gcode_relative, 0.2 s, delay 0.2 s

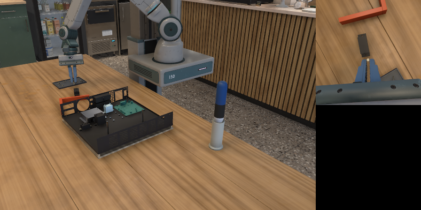R -144 -425 812, 32 -13 -94, -42 -91 -2, 6. Base. Camera 1146 -868 1304, -72 54 -43, 59 81 0

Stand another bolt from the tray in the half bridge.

G91 G1 X1.3 Y1.0 Z-8.2 A-0.1 B-0.5 C0.4 S0.0
